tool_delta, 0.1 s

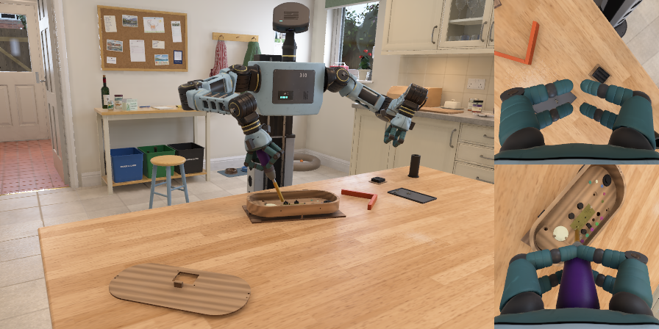R 78 317 1180, 40 91 0, 78 -35 -51, 0, tips 19 -5 106, 19 6 105, -19 14 108, -19 -13 108. L 569 295 1496, -34 94 7, 19 0 98, 8, tips 19 12 109, 19 -12 109, -19 -12 109, -19 12 109. Base. Camera 1228, 1 25 97, 100 -2 0

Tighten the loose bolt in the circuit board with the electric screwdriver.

R521531489523486500500t500507495i500490491m500485487r500515488 L500500500500500500501t500500500i500500500m500500500r500500500 B500500500
